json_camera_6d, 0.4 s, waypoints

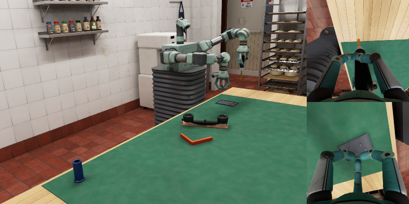R 526 -96 2077, 4 95 30, 11 -30 95, 11, tips 0 -14 133, 12 7 132, -12 7 133. L 743 -325 2275, 4 95 29, 97 3 -22, 27, tips 0 -7 138, -4 -16 143, -42 2 143. Base. Camera 671, -5 -95 -30
{"right": {"position": [0.526, -0.096, 2.077], "rotation": [-0.993, 0.001, 0.117, 0.111, -0.298, 0.948], "gripper": 0.011, "thumb": [0.000, -0.014, 0.133], "index": [0.012, 0.007, 0.132], "middle": [-0.012, 0.007, 0.133]}, "left": {"position": [0.743, -0.325, 2.275], "rotation": [0.221, -0.296, 0.929, 0.974, 0.027, -0.223], "gripper": 0.027, "thumb": [0.000, -0.007, 0.138], "index": [-0.004, -0.016, 0.143], "middle": [-0.042, 0.002, 0.143]}, "base": [0.000, 0.000, 0.000]}

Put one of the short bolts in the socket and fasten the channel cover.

{"right": {"position": [0.525, -0.096, 2.076], "rotation": [-0.993, 0.003, 0.118, 0.111, -0.300, 0.947], "gripper": 0.012, "thumb": [0.000, -0.014, 0.133], "index": [0.012, 0.007, 0.132], "middle": [-0.012, 0.007, 0.133]}, "left": {"position": [0.741, -0.326, 2.273], "rotation": [0.221, -0.295, 0.930, 0.974, 0.026, -0.223], "gripper": 0.012, "thumb": [0.000, -0.018, 0.129], "index": [-0.027, 0.015, 0.114], "middle": [0.003, 0.001, 0.128]}, "base": [0.000, 0.016, 0.000]}
